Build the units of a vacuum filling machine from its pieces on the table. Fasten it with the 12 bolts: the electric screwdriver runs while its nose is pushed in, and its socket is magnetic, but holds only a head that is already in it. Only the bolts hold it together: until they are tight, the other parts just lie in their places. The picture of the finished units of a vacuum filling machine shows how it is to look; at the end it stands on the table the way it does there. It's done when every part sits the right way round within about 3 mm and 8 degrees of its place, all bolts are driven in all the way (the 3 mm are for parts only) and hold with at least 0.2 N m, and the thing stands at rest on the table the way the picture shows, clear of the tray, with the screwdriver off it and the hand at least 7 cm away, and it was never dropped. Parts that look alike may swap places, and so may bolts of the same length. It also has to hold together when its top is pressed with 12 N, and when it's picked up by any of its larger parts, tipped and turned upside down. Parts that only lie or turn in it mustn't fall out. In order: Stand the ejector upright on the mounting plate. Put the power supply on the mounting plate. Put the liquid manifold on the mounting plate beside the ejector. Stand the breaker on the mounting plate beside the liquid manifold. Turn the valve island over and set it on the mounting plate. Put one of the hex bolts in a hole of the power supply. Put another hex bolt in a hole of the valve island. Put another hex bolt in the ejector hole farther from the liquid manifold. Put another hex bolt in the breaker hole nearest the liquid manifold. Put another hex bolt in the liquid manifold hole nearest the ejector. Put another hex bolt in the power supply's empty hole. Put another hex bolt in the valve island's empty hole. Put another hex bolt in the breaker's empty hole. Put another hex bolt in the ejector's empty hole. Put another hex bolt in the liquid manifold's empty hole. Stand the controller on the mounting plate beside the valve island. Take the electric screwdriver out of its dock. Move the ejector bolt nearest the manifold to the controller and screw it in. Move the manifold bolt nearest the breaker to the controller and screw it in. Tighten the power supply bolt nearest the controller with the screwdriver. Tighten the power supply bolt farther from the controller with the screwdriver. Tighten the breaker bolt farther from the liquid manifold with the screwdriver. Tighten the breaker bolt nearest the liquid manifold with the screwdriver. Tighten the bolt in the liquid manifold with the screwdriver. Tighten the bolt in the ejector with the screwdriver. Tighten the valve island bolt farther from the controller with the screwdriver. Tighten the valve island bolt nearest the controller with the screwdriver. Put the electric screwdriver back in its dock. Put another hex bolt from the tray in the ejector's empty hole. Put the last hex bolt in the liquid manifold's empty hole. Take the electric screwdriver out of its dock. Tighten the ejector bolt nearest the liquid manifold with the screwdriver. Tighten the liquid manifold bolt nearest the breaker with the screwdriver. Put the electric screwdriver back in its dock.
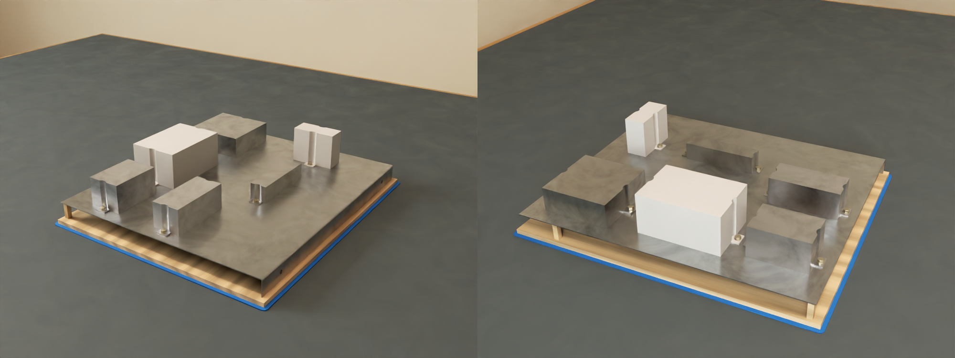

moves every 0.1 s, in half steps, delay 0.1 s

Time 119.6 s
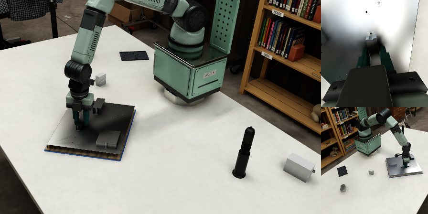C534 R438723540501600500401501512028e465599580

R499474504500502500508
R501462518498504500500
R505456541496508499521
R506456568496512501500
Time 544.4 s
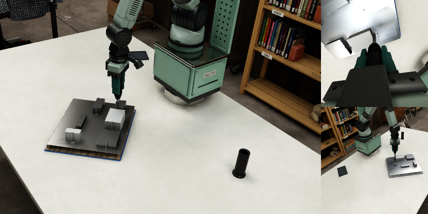C534 R472692555500600500530500595033e505562577

hold
hold
hold
R502504500
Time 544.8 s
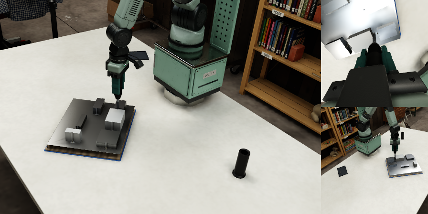C534 R472692555500600500530500595033e505562577

R502506500
hold
R502506498
hold
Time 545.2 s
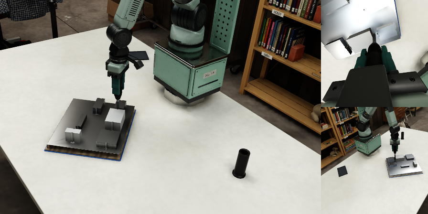C534 R472693555500600500530501595033e505562576

hold
R502506500
hold
R502506498
